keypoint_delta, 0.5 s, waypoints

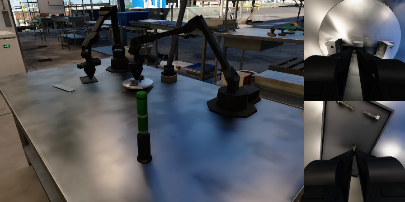R -409 423 1377, 0 100 0, 69 0 73, 3. L -91 372 1171, -2 100 0, 29 1 96, 8. Camera 438, -1 40 92, 100 3 0

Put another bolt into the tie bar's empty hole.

R499500500504500502498501495 L500502500504500514496500486
